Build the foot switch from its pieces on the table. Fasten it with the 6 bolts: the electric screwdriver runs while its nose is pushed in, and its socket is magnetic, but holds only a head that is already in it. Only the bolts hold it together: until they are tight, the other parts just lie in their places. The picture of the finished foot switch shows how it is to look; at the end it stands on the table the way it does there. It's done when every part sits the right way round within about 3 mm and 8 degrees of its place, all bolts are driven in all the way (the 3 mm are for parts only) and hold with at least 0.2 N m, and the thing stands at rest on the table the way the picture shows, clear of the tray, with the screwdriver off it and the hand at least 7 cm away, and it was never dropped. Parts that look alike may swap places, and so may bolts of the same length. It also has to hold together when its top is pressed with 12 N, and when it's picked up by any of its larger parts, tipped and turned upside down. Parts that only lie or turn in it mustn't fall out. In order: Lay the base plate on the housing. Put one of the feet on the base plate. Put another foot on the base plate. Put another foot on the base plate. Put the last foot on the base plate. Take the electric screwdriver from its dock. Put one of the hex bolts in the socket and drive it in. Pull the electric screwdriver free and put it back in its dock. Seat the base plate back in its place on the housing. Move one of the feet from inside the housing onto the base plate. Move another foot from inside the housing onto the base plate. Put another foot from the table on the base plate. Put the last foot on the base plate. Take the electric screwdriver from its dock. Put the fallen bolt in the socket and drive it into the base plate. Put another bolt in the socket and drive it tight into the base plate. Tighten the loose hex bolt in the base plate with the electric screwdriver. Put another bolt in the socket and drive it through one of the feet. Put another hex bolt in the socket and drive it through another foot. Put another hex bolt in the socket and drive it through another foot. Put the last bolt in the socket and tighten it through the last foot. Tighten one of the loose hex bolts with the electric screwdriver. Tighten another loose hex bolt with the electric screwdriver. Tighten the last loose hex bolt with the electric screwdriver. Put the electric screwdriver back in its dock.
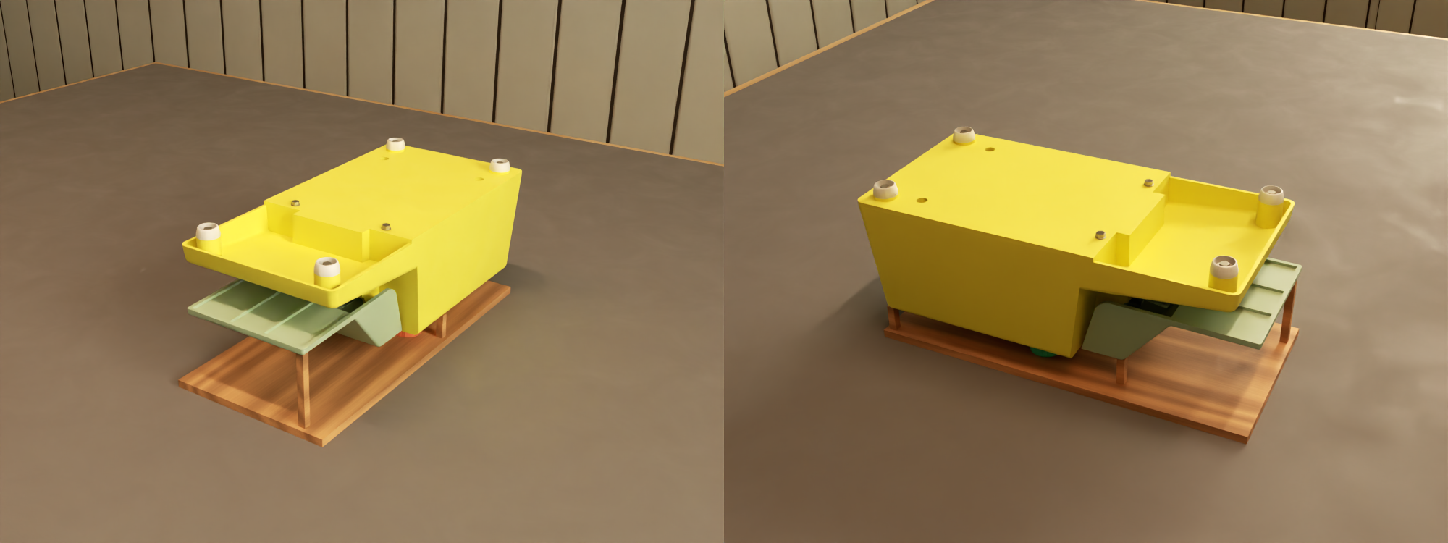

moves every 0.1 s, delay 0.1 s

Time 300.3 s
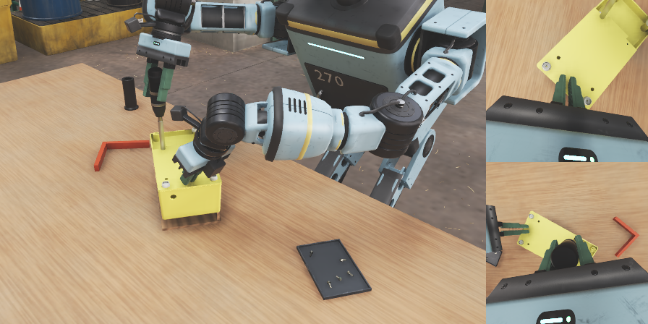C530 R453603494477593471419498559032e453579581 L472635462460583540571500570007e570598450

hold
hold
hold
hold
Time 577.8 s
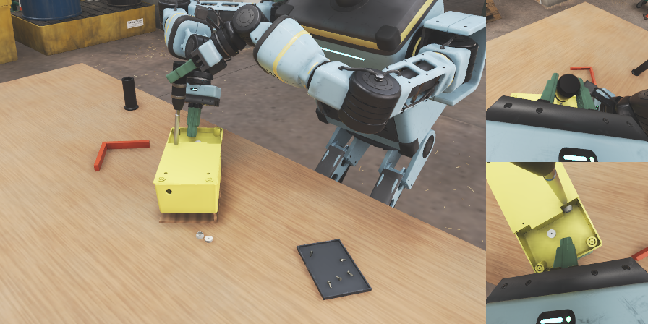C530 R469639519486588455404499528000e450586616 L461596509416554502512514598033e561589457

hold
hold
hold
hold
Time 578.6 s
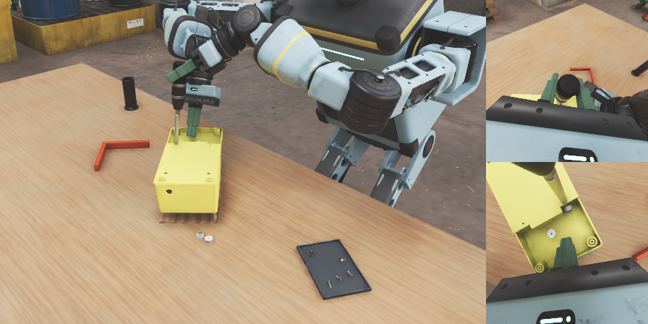C530 R469639519486588455404499528000e450586616 L460596509415553503512514598032e561589457

hold
hold
hold
hold
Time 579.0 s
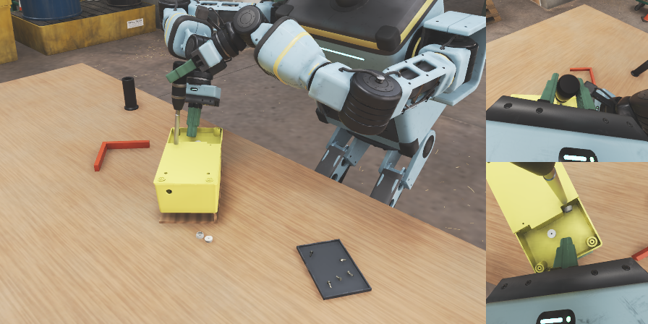C530 R469639519486588455404499528000e450586616 L460596509415553503512514598033e561589457

hold
hold
hold
hold
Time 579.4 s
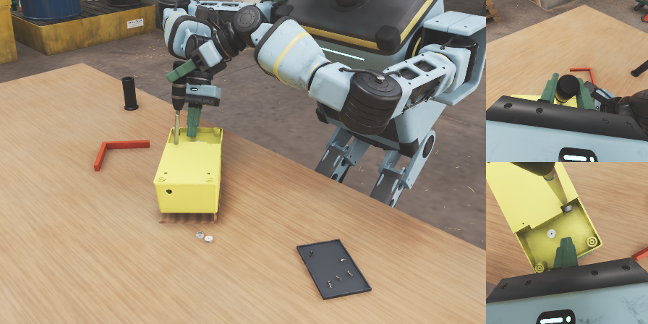C530 R469639519486588455404499528000e450586616 L460596509415552503512514598032e561589457

hold
hold
hold
hold
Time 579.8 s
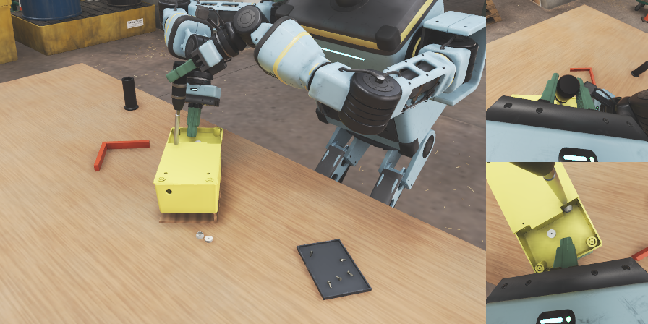C530 R469639519486588455404499528000e450586616 L460596509415553503512514598033e561589457

hold
hold
hold
hold
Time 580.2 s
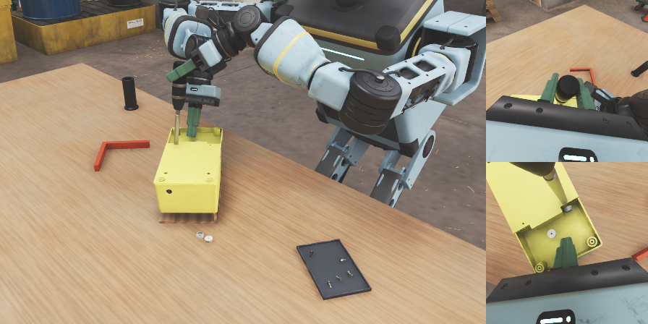C530 R469639519486588455404499528000e450586616 L460596509415553503512514598033e561589457

hold
hold
hold
hold
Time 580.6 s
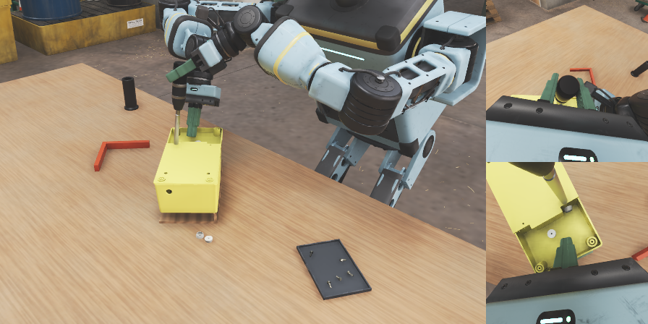C530 R469639519486588455404499528000e450586616 L460596509415552503512514598033e561589457

hold
hold
hold
L499502498501499497500
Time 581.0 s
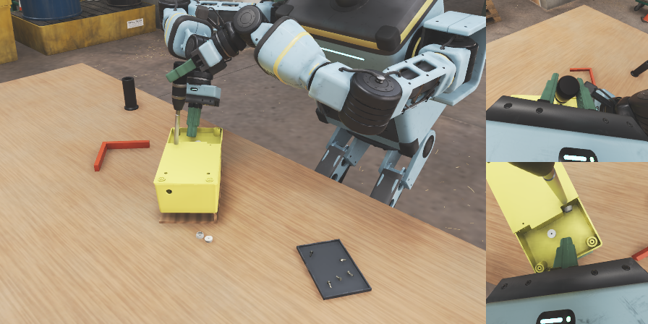C530 R469639519486588455404499528000e450586616 L460596509415552503512514598032e561589457

R500511500 L499502497
R500512500 L500502497501500498500
L500502497502500498500
L500502496
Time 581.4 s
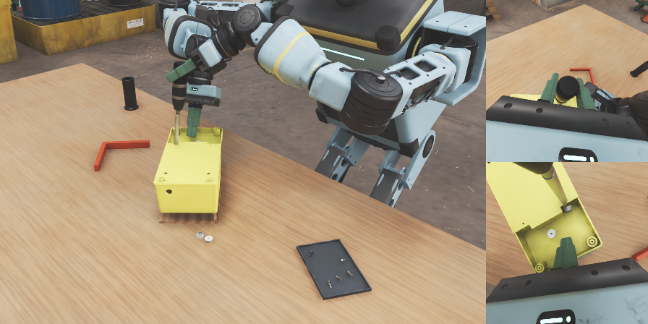C530 R469639519486588455404499528000e450586616 L461595509415553504512512599033e561589457

hold
L499502497501500498500
L499502498
hold
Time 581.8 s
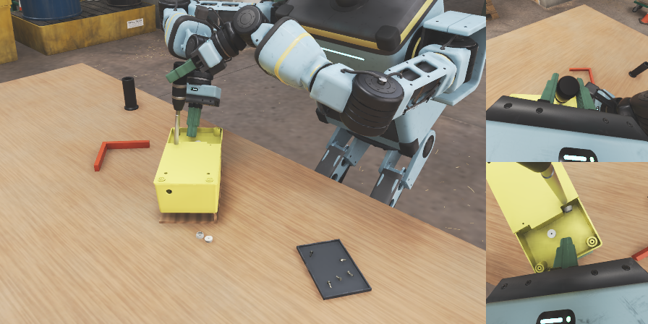C530 R469639519486588455404499528000e450586616 L461595508415553505512511599033e562590456

hold
hold
hold
R500513501 L499501497501500499500
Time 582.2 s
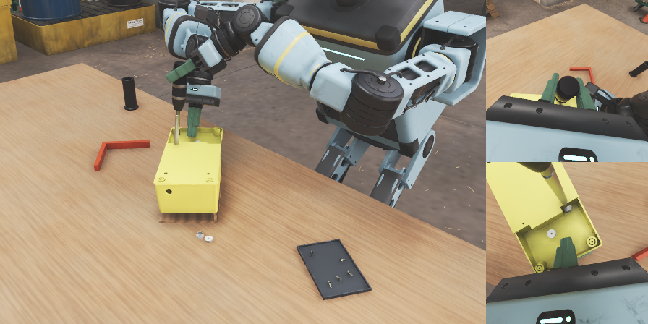C530 R469639519486588455404499528000e450586616 L461595508416554504512511599033e562589456

L499501496502500499500
R499513501 L499501496
L499501496502500499500
L499501496502500499500
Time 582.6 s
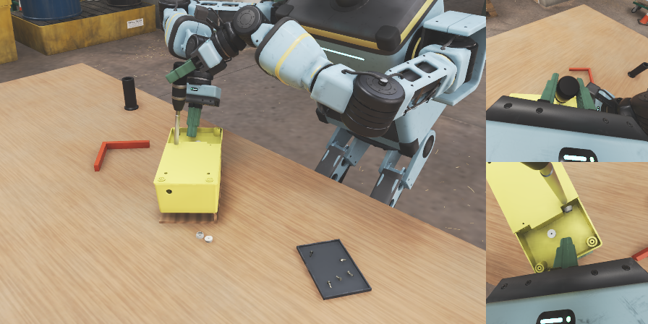C530 R469639519486588455404499528000e450586617 L461595508415553505512509599033e562590456

hold
hold
L498501498
hold
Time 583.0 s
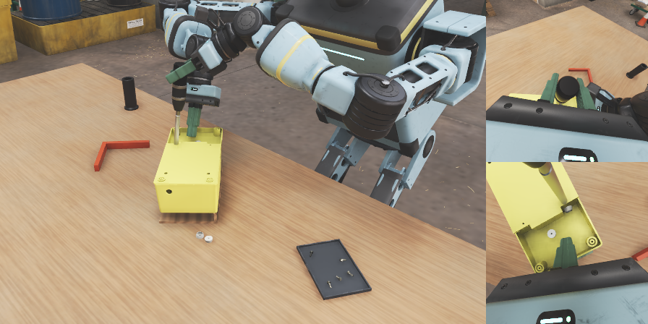C530 R469639519486588455404499528000e450586617 L461595507415553506512508599033e563591455

hold
R499514501
L499501498501499498500
L499501497
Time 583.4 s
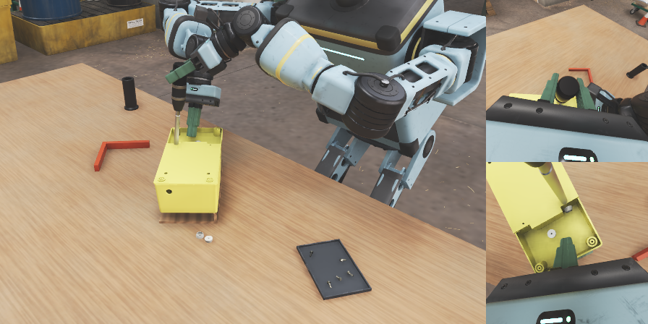C530 R469639519486588455404499528000e450586617 L461595507416553506512508599032e562590455

R499515502 L499501496502500499500
L499500496502500499500
R499516502 L499500498501500500500
L499501500500500500500
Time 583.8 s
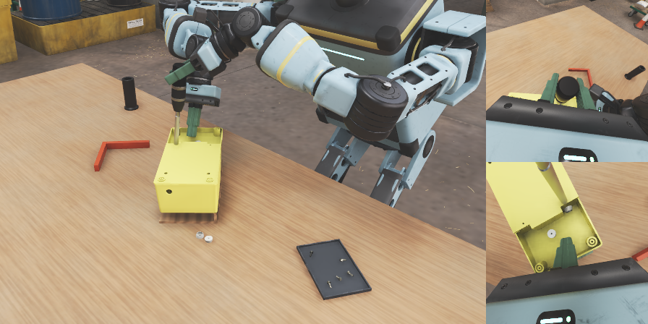C530 R469639519486588455404499528000e450586617 L461595505416553508512504599032e563591455

L499501501
hold
L500501502499501499500
hold
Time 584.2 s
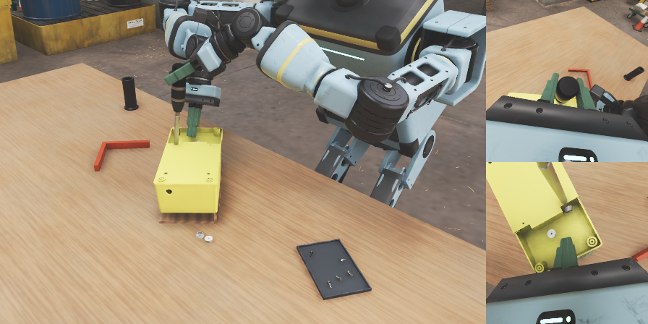C530 R469639519486588454404499528000e450586617 L460595505415553508511503599032e564592454

hold
hold
L500501502499500499500
L500501501500500499500
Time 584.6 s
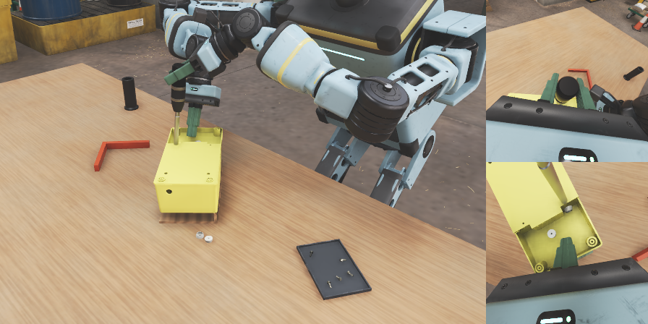C530 R469639519486588454404499528000e450586617 L460595505415552509512503599032e564592454

L500501500
L500501500501501499500
L500501500
L500501500501500499500
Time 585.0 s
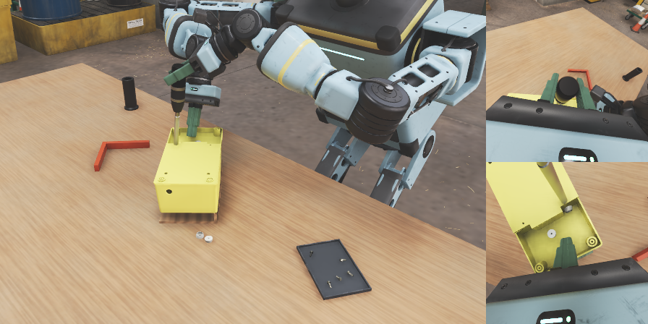C530 R469639519486588454404499528000e450586617 L460595504415552510512501599032e564592454

L500501500
hold
L500501501500500498500
hold
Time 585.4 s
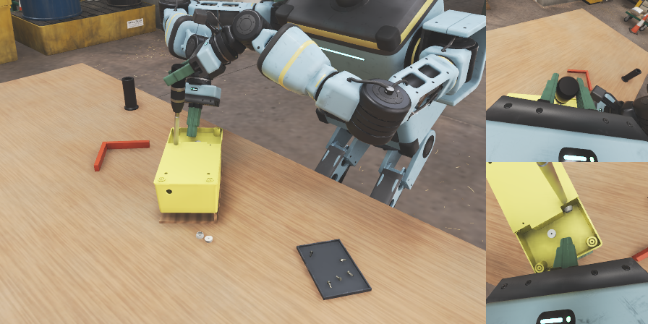C530 R469639519486588454404499528000e450586617 L460595504415552510512500599032e564593454

hold
hold
L500501501501501499500
L500501500
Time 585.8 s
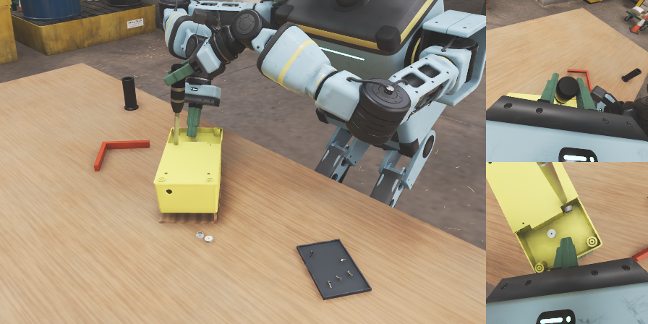C530 R469639519486588454404499528000e450586617 L460595503415552510512500599032e564592454

L499502500501500499500
L499501499502500499500
L500501499502500499500
L500502499502501499500
